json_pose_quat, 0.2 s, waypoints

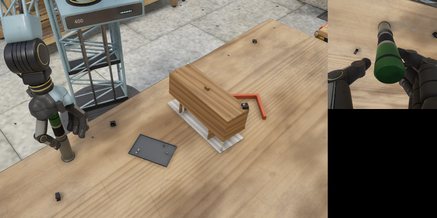R 697 -223 916, 16 10 -98, -46 89 1, 49, tips 0 -39 175, 30 34 177, 0 34 178, -30 34 177. Base. Camera 1377 -184 1638, -65 28 -71, 39 92 0
{"arm": {"position": [0.697, -0.223, 0.916], "rotation": [0.089, -0.238, 0.967, 0.027], "gripper": 0.049, "thumb": [0.000, -0.039, 0.175], "index": [0.030, 0.034, 0.177], "middle": [0.000, 0.034, 0.178], "ring": [-0.030, 0.034, 0.177]}, "base": [0.000, 0.000, 0.000]}

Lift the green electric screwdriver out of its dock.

{"arm": {"position": [0.673, -0.235, 0.903], "gripper": 0.057, "thumb": [0.000, -0.041, 0.176], "index": [0.030, 0.039, 0.178], "middle": [0.000, 0.039, 0.178], "ring": [-0.030, 0.039, 0.178]}}
